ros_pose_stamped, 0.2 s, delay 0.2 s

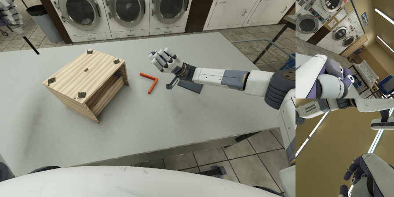R 527 32 321, 36 79 49, -90 16 40, 3, tips 17 34 106, 18 60 108, 7 43 74, -10 40 66, -21 39 59. L 560 486 433, -13 -99 -1, -99 13 -5, 0, tips 35 -65 102, 20 -40 66, 5 -39 66, -10 -34 62, -22 -32 59. Base. Camera 123 6 584, 58 5 -81, 8 -100 0
right_pose: {position: {x: 0.5272, y: 0.0319, z: 0.3209}, orientation: {x: -0.164, y: 0.477, z: 0.627, w: 0.594}}
right_gripper: {position: 0.0027}
right_thumb: {thumb_x: 0.0172, thumb_y: 0.0340, thumb_z: 0.1064}
right_index: {index_x: 0.0180, index_y: 0.0601, index_z: 0.1083}
right_middle: {middle_x: 0.0065, middle_y: 0.0433, middle_z: 0.0742}
right_ring: {ring_x: -0.0095, ring_y: 0.0402, ring_z: 0.0657}
right_little: {little_x: -0.0209, little_y: 0.0387, little_z: 0.0593}
left_pose: {position: {x: 0.5599, y: 0.4857, z: 0.4326}, orientation: {x: 0.456, y: -0.545, z: 0.479, w: 0.516}}
left_gripper: {position: 0.0000}
left_thumb: {thumb_x: 0.0347, thumb_y: -0.0653, thumb_z: 0.1020}
left_index: {index_x: 0.0203, index_y: -0.0403, index_z: 0.0656}
left_middle: {middle_x: 0.0052, middle_y: -0.0390, middle_z: 0.0657}
left_ring: {ring_x: -0.0098, ring_y: -0.0340, ring_z: 0.0617}
left_little: {little_x: -0.0219, little_y: -0.0324, little_z: 0.0587}
base: {forward: 0.0000, left: 0.0000, turn_left: 0.000}

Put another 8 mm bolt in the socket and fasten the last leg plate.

right_pose: {position: {x: 0.5957, y: 0.0132, z: 0.3457}, orientation: {x: -0.006, y: 0.496, z: 0.612, w: 0.616}}
right_thumb: {thumb_x: 0.0170, thumb_y: 0.0344, thumb_z: 0.1068}
right_index: {index_x: 0.0180, index_y: 0.0591, index_z: 0.1082}
right_middle: {middle_x: 0.0057, middle_y: 0.0433, middle_z: 0.0744}
right_ring: {ring_x: -0.0096, ring_y: 0.0403, ring_z: 0.0656}
right_little: {little_x: -0.0207, little_y: 0.0386, little_z: 0.0594}
left_pose: {position: {x: 0.5593, y: 0.4855, z: 0.4331}, orientation: {x: 0.457, y: -0.546, z: 0.478, w: 0.514}}
left_thumb: {thumb_x: 0.0337, thumb_y: -0.0673, thumb_z: 0.1000}
left_index: {index_x: 0.0207, index_y: -0.0473, index_z: 0.0566}
left_middle: {middle_x: 0.0049, middle_y: -0.0460, middle_z: 0.0567}
left_ring: {ring_x: -0.0099, ring_y: -0.0441, ring_z: 0.0537}
left_little: {little_x: -0.0214, little_y: -0.0404, little_z: 0.0487}
